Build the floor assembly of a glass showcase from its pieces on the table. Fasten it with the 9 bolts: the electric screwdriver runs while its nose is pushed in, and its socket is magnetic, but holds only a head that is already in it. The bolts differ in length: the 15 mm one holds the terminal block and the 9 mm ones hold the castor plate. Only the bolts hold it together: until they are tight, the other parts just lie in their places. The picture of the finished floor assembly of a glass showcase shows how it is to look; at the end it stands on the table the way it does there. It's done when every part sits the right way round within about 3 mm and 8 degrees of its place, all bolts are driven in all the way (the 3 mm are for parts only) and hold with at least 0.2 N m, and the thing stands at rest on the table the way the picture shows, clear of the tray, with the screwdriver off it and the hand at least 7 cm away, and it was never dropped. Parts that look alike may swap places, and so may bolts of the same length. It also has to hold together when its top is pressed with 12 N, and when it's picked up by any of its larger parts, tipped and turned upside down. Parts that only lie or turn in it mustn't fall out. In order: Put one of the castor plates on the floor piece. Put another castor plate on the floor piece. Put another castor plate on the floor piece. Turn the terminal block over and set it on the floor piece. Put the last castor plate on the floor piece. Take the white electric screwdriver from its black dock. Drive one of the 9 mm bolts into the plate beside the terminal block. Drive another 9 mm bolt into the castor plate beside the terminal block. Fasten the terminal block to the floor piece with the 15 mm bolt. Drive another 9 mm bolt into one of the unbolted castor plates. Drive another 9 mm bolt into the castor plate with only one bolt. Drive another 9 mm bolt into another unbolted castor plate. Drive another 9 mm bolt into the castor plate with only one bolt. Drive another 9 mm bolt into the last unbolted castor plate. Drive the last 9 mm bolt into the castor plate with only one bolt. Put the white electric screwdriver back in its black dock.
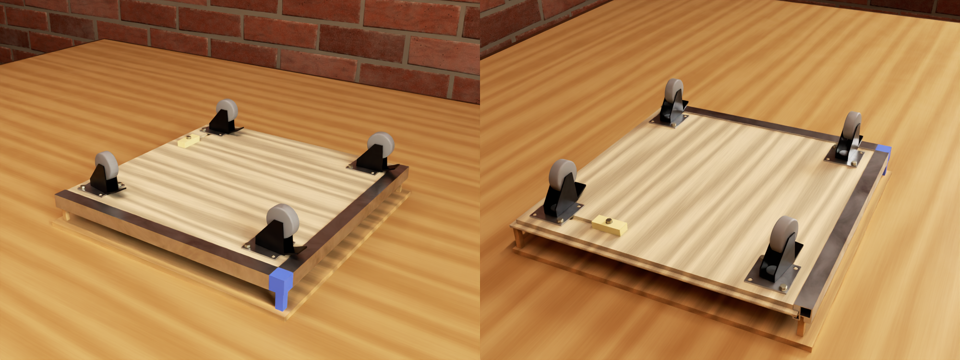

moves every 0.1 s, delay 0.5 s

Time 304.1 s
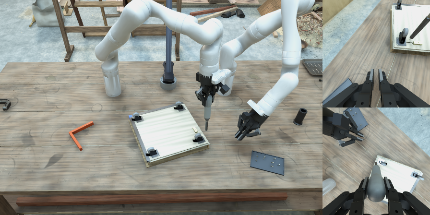C543 R549692464509600497426505433034e476611509 L588733452447581475455498589008e633604516

L530514493510490486500
R500499500 L532517492510489485500
L530518491509490486500
L527519492507491487500
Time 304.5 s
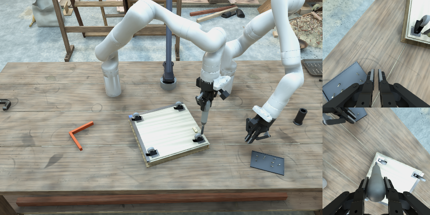C543 R548701466504600497428501430034e480613509 L600736449462591482443493582008e621601512

L523518494505492489500
L513514496504495492500
L508511498
L502507499501499498500
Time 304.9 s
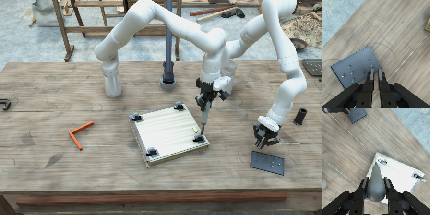C543 R548701466504600497428501430034e480613509 L612741445482598491431494572008e610604503

L502505500
hold
hold
hold
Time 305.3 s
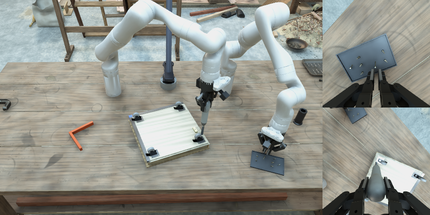C543 R548701466504600497428501430034e480613509 L620748443496600497424499565008e603609494

hold
hold
hold
hold
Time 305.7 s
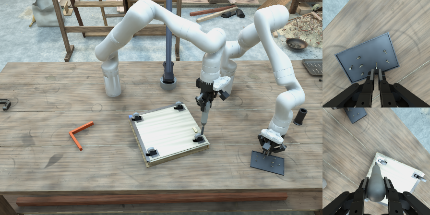C543 R548701466504600497428501430034e480613509 L621750443497600497423499564008e602611493

hold
hold
hold
hold
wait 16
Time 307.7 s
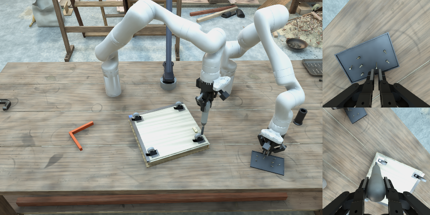C543 R548701466504600497428501430034e480613509 L621750443497600497423499564008e602611493

hold
hold
hold
hold
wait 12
